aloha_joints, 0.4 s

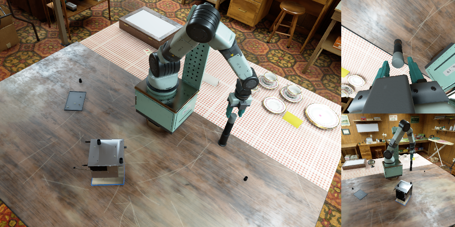R joints -63 28 47 125 -33 39 88, -77 341 239, 0 1 -100, 71 -71 -1, 50. Camera 862 542 1198, -58 -33 -75, -59 80 10
[-1.096, 0.488, 0.821, 2.184, -0.572, 0.687, 1.530, 0.53]

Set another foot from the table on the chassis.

[-1.053, 0.479, 0.838, 2.034, -0.484, 0.835, 1.555, 0.36]
